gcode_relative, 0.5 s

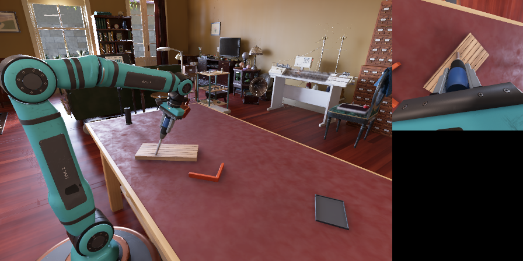R 477 -111 174, -11 34 -93, 26 92 31, 35. Base. Camera -397 -642 578, 85 36 -38, 39 -92 0

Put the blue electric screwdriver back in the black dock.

G91 G1 X3.8 Y-10.1 Z-2.0 A5.0 B1.5 C-0.1 S25.6
